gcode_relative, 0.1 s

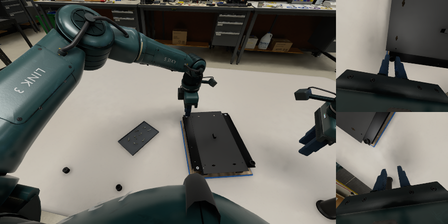R 381 -330 913, -1 0 -100, 91 -42 0, 30. L 537 5 839, 0 0 -100, -99 -17 0, 16. Base. Head 10 45. Camera 109 14 1255, 70 12 -71, 17 -98 0

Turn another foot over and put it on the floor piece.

T1 G91 G1 X0.0 Y0.0 Z0.0 A0.0 B0.0 C0.0 S30.5
T2 G91 G1 X-0.2 Y1.0 Z-1.5 A0.0 B0.0 C0.0 S8.6
